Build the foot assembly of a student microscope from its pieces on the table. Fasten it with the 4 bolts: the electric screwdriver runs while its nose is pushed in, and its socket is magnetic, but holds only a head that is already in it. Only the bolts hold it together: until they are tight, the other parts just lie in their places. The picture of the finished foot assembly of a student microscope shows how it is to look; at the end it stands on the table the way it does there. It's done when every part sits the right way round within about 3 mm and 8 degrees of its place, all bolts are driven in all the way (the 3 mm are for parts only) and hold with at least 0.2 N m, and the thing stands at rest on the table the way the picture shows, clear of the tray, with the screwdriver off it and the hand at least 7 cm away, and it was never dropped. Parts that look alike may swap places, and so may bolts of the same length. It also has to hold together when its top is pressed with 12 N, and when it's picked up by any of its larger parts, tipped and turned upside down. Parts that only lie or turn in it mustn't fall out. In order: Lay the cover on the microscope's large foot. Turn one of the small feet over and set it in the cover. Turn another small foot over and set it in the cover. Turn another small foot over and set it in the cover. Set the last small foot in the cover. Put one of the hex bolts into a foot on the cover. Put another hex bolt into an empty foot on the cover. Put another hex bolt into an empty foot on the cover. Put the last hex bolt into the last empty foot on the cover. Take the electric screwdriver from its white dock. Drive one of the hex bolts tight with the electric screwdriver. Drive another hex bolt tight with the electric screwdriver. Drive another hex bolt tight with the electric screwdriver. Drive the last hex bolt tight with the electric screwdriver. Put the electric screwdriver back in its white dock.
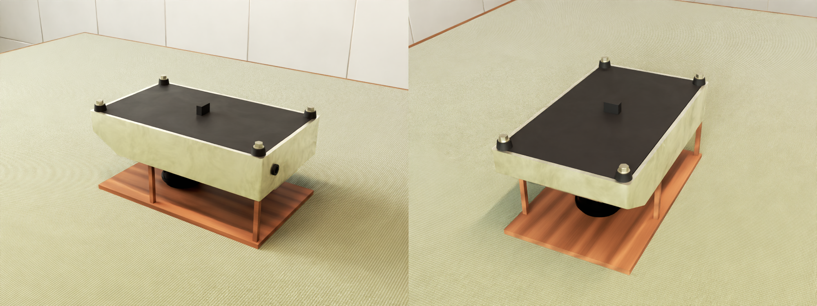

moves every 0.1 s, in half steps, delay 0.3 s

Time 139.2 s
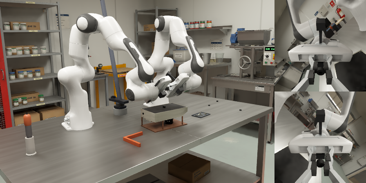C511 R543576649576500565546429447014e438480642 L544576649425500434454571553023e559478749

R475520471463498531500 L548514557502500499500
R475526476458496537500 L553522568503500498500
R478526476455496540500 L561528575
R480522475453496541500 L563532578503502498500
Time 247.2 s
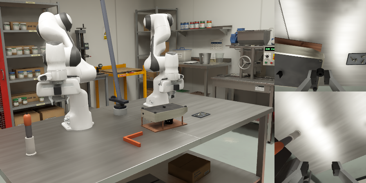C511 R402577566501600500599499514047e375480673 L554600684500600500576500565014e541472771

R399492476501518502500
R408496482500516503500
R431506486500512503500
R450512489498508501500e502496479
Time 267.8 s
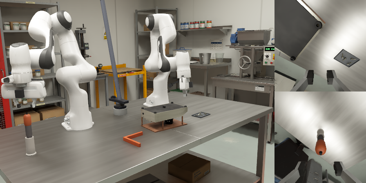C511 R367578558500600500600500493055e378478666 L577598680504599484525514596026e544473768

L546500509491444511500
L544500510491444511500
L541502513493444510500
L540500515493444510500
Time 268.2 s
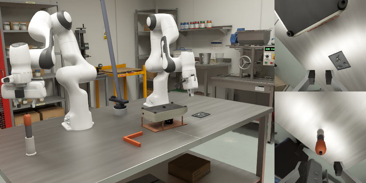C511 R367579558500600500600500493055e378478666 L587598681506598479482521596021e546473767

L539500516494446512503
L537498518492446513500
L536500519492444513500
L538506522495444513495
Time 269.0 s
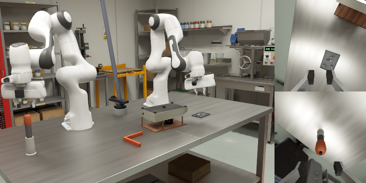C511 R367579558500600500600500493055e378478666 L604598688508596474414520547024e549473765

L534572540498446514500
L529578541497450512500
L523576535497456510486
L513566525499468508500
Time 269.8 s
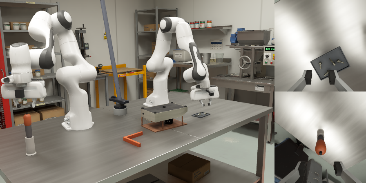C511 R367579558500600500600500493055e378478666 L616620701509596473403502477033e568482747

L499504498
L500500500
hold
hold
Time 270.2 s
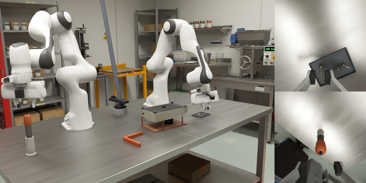C511 R367579558500600500600500493055e378478666 L616627703509596473405500470018e572485742

L500500500
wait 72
L500502500
L500508500
L498514501500498500500
L498520501
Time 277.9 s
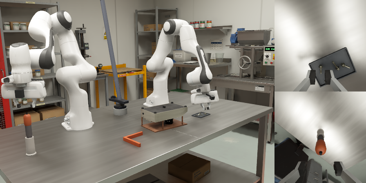C511 R367579558500600500600500493055e378478666 L616628703509596473405500470018e572485742

L498524501500498500500
L498524501
L499520498501498502500
L499516498
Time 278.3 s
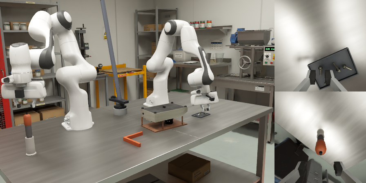C511 R367578558500600500600500493055e378478666 L616630703509596473405501470018e574487740

L500512500
L500506500
L500504500
hold
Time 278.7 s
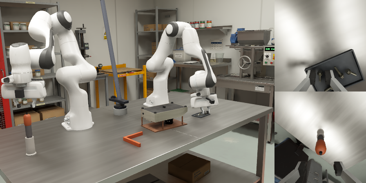C511 R367578558500600500600500493055e378478666 L616635703509596474405500468018e576490737

hold
L500498500500500500482
hold
hold
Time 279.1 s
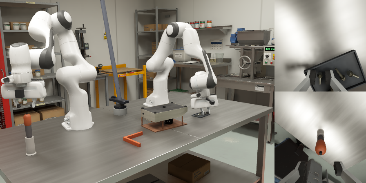C511 R367579558500600500600500493055e378478666 L616636703509596474405500468018e576491736

hold
hold
hold
hold
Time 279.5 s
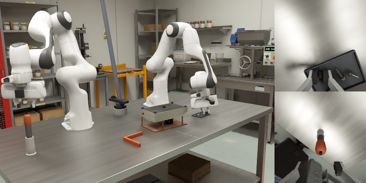C511 R367579558500600500600500493055e378478666 L616635703509596474405500468011e576491736

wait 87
L500498500
L500492500
L500480500
L500470500
L499462498500506497500
L497460495501512494500
L493462490501522492500
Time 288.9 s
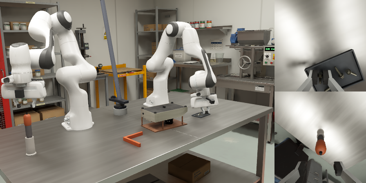C511 R367579558500600500600500493055e378478666 L616634703509596474405500468011e576490738

L489468488503534490500
L486470483503546488500
L482472481504554485500
L479474481506556484500
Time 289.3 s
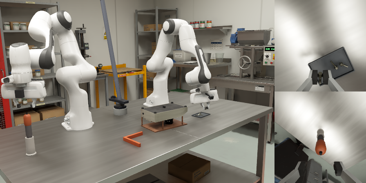C511 R367579558500600500600500493055e378478666 L615626702510596474403503477011e571484743

L480474480506556484500
L480474480506558484500
L480474480504558485500
L480474480504558485500
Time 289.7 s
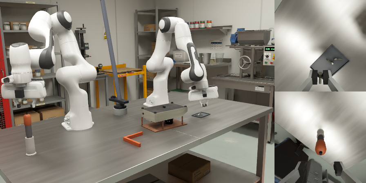C511 R367579558500600500600500493055e378478666 L611620698509596474402514515011e564481747

L480476480504558485500
L480476480506558484500
L480474480506556484500
L479474481504556485500
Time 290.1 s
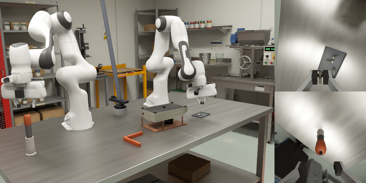C511 R367579558500600500600500493055e378478666 L608615694509596473417522550011e559478751

L480474480504558485500
L479476478504558485500
L479474478504558485500
L477472477504558485500
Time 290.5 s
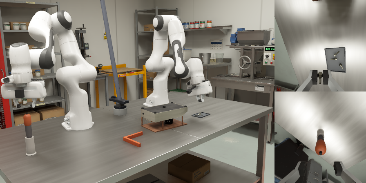C511 R367579558500600500600500493055e378478666 L603609689509596473453528584011e555476755

L479476481506556484500
L479476481506556484500
L478476479504558485500
L473480480505558487500
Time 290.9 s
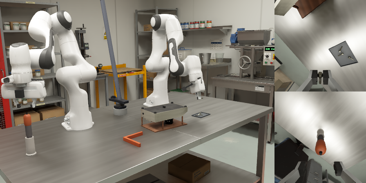C511 R367579558500600500600500493055e378478666 L598604685509596473497527596011e551474760

L472484481505558487500
L466490483506556484500
L461496484504558485500
L457500484506558484500
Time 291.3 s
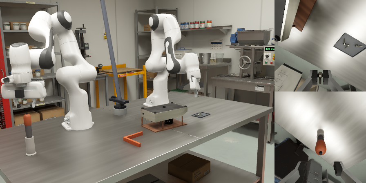C511 R367579558500600500600500493055e378478666 L594600681509596473536522591011e548473763

L455500485504558485500
L455500485504558485500
L456500487504556485500
L456500487506556484500
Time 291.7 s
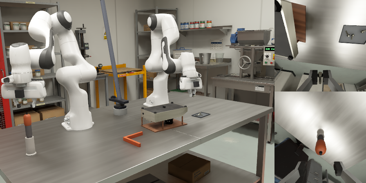C511 R367579558500600500600500493055e378478666 L587598677508596474573512568011e546473764

L453500487506558484500
L455500485504558485500
L455500485504558485500
L456500487506558484500
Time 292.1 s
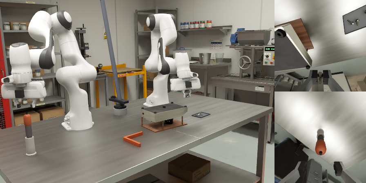C511 R367579558500600500600500493055e378478666 L576598674509596474597498526011e545473764

L456500487506558484500
L459500487506556484500
L460500489504556482500
L463498492502554479500
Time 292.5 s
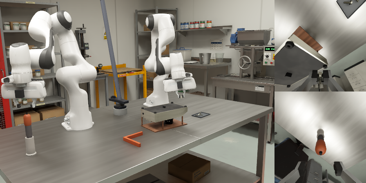C511 R367579558500600500600500493055e378478666 L567598671509596474597486482011e544473764

L464498494503554476500
L463500497504554475500
L463500497506554474500
L462500495506554474500
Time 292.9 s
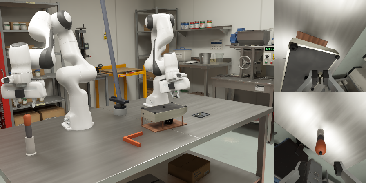C511 R367579558500600500600500493055e378478666 L559598669511596473582476448011e543473763

L462500495507552473500
L460502496509552474500
L462498495510552473500
L462498495512552472500
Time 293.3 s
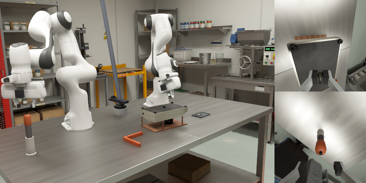C511 R367579558500600500600500493055e378478666 L550597668520593470543464417011e541473763

L461498494511552470500
L459500495511550470500
L459500495512548469500
L458498493510540466500
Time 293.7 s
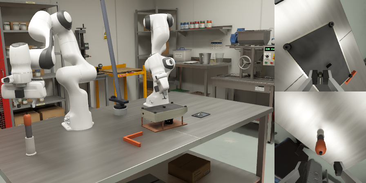C511 R367578558500600500600500493055e378478666 L542597667527591468501467406011e540473763

L459496490504530460500
L458494486496516454500
L456490480488504449500
L455488478480496445500
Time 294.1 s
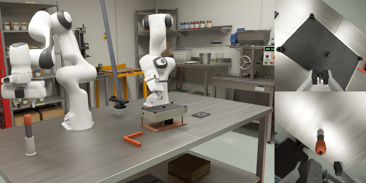C511 R367578558500600500600500493055e378478666 L534597665536586465461480410011e538474761

L452486478476494443500
L449484477474494443500
L448484478473494441500
L449486480474494440500
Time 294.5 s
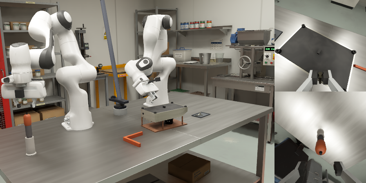C511 R367578558500600500600500493055e378478666 L525596661562567458451491413011e537476752

L449490480474496440500
L456498483476496446500
L461508486479496454500
L471518491486498466500
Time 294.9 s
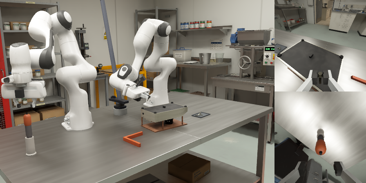C511 R367578558500600499600500493055e378478666 L515592656584528453452497412011e532487731

L483528497490500480500
L494526499495500489500
L500522500
L502512499
